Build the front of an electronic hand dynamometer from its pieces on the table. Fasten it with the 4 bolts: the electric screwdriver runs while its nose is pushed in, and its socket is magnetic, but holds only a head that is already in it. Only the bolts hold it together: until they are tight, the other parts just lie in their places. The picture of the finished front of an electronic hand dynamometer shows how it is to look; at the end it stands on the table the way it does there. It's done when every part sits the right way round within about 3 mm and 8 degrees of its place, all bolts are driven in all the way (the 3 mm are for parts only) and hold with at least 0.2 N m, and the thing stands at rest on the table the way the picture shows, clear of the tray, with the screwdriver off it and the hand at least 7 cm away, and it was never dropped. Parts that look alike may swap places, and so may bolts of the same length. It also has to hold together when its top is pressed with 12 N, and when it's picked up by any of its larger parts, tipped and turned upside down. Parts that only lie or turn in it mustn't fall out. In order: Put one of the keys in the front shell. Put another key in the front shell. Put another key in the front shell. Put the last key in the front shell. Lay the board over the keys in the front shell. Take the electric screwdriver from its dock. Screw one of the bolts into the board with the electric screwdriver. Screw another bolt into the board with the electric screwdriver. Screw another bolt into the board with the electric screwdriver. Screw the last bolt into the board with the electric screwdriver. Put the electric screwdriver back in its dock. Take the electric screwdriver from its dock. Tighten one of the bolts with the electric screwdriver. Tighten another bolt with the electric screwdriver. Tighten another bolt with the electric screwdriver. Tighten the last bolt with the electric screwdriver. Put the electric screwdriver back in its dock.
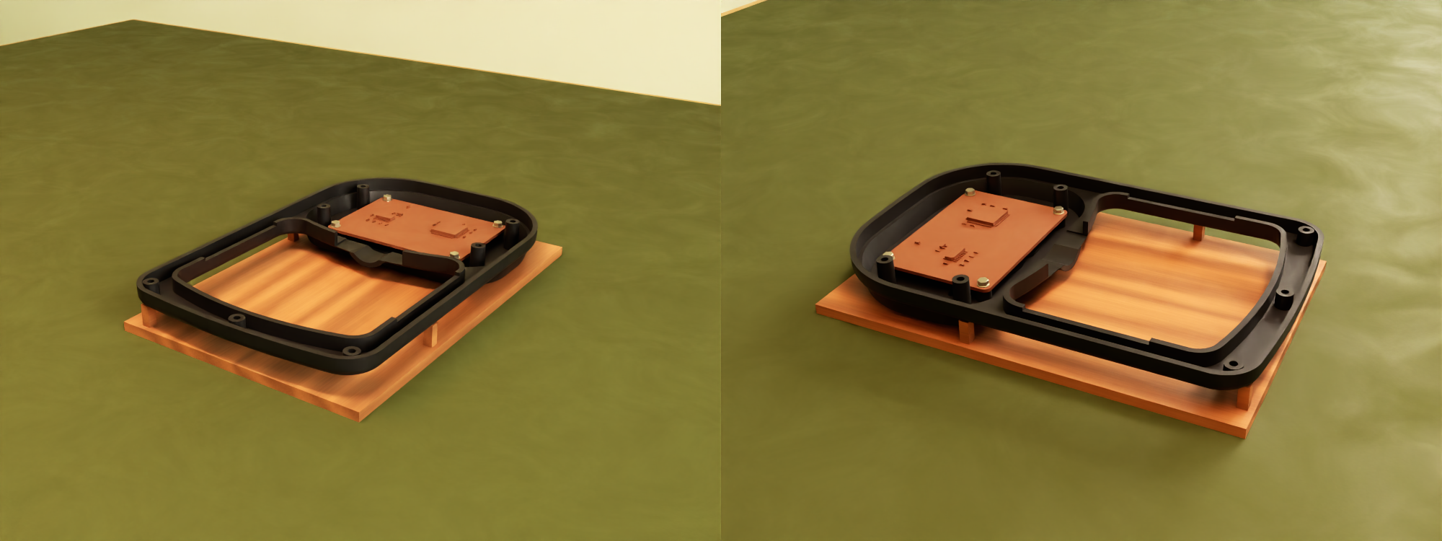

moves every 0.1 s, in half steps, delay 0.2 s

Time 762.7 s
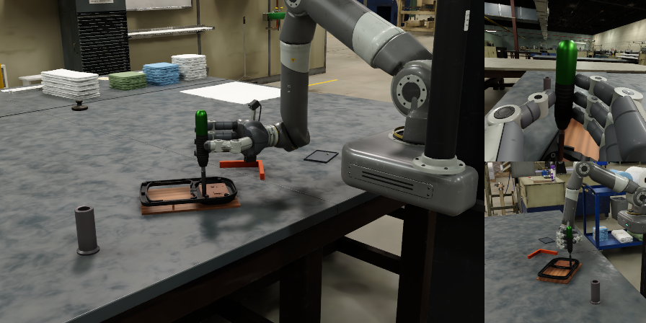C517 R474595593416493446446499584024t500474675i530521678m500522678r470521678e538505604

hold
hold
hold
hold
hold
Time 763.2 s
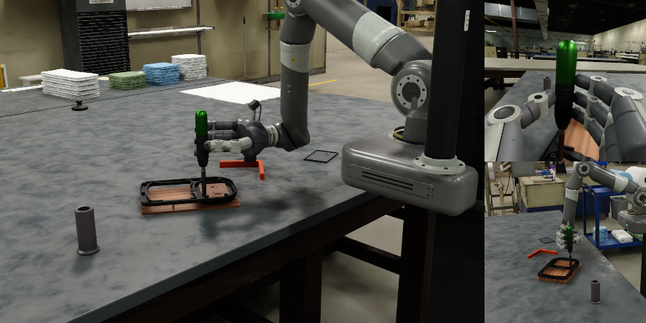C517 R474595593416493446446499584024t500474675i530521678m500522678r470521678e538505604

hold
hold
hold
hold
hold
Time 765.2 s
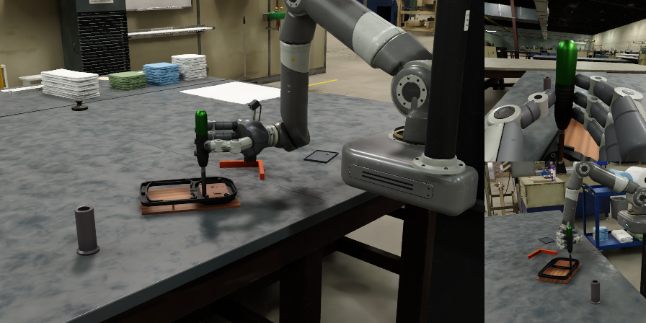C517 R474595593416493446446499584024t500474675i530521678m500522678r470521678e538505604

hold
hold
hold
hold
hold
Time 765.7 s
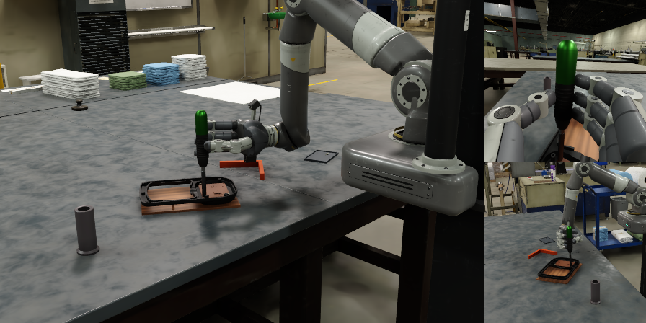C517 R474595593416493446446499584024t500474675i530521678m500522678r470521678e538505604

hold
hold
hold
hold
hold
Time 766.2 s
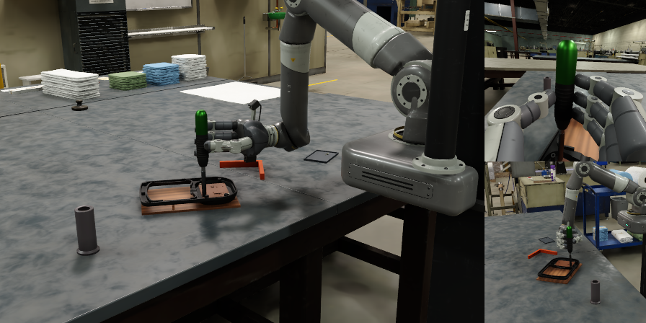C517 R474595593416493446446499584024t500474675i530521678m500522678r470521678e538505604

hold
hold
hold
hold
hold
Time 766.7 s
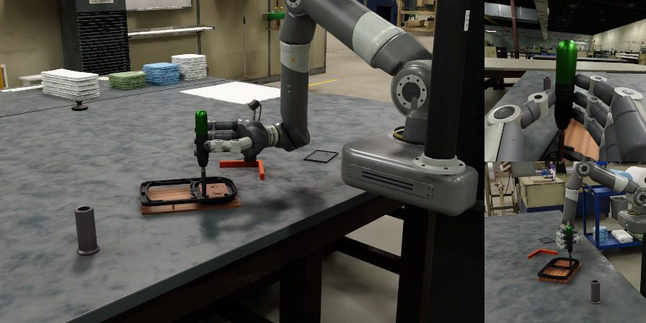C517 R474595593416493446446499584024t500474675i530521678m500522678r470521678e538505604

hold
hold
hold
hold
hold
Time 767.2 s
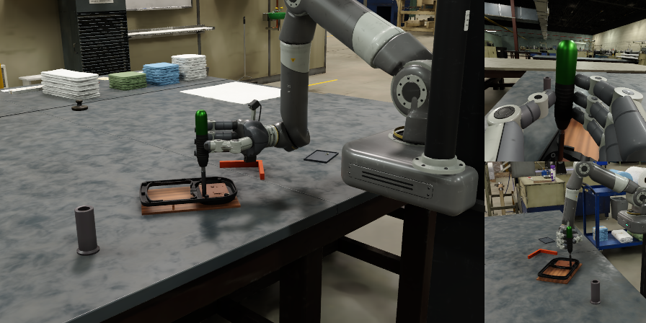C517 R474595593416493446446499584024t500474675i530521678m500522678r470521678e538505604

hold
hold
hold
hold
hold
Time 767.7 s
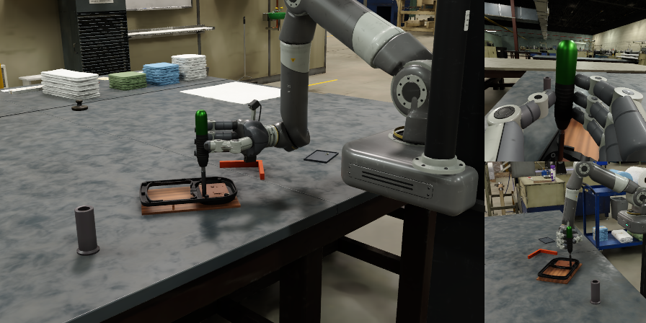C517 R474595593416493446446499584024t500474675i530521678m500522678r470521678e538505604

hold
hold
hold
hold
hold
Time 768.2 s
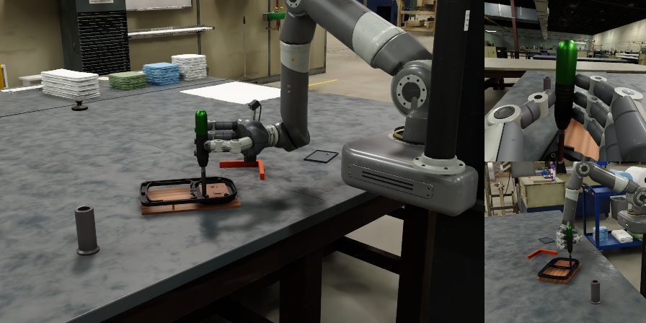C517 R474595593416493446446499584024t500474675i530521678m500522678r470521678e538505604

hold
R500498502498500498500
R495498507495500495500
R492498512490500494500
R489500517486498491500
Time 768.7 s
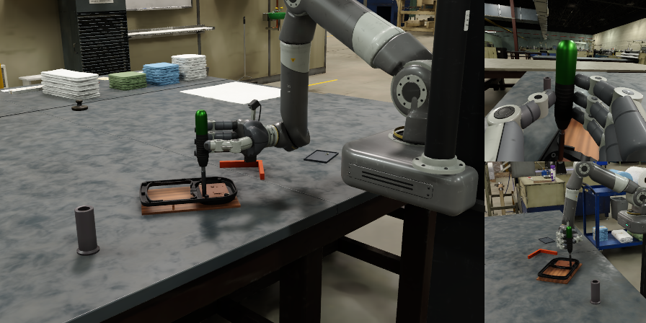C517 R474595593416493446446500584024t500474675i530521678m500522678r470521678e538505604

R484502522481498488500e482512492
R481502527478498484500i500487495
R480504529476500485500
R482506529476500485500
R485506526481500486500i500488496
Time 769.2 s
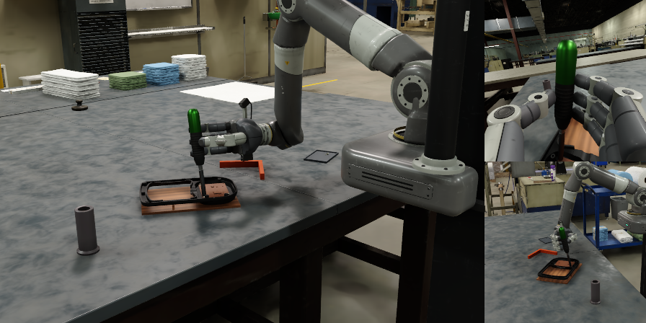C517 R470596599417493445445521581024t500474675i530521678m500521678r470521678e534508602

R486504519483500489500
R490500512488500492500
R493494508492500493500
R499488506497502497500
R506484507500506498500
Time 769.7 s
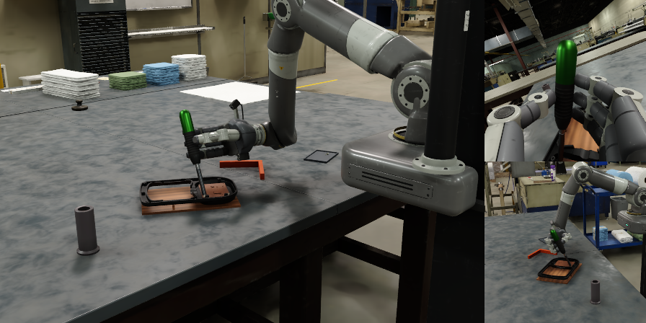C517 R466597605416494446448539576024t500474675i530521678m500522678r470521678e531512602

R512482510503510495500
R517478511507514492500
R520478516508518492500e499460466
R525482521510522490500
R528484527511526485500
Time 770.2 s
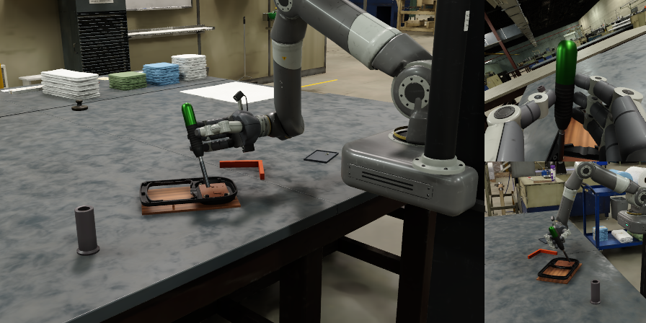C517 R469593608411499453457540581024t500474675i530521678m500522678r470521678e532506598

R530486532511528483500
R527490537509528484500
R521496540509528484500
R516498548508528482500
R514498556506528482500t500521492e485484452
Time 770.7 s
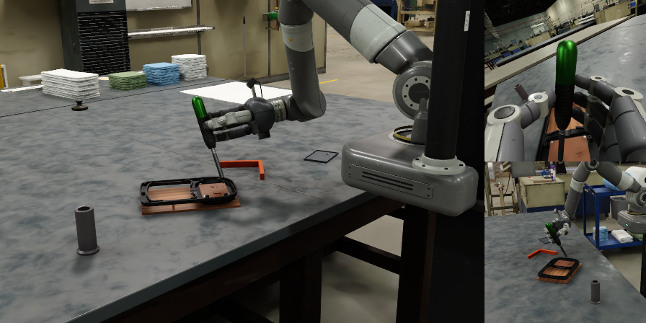C517 R476590617404516478485536592024t500474675i530521678m500522678r470521678e532494586

R513498561506528482500r500487495
R511500561506528480500
R514500563504530481500
R513502561504530481500
R515504558502528479500
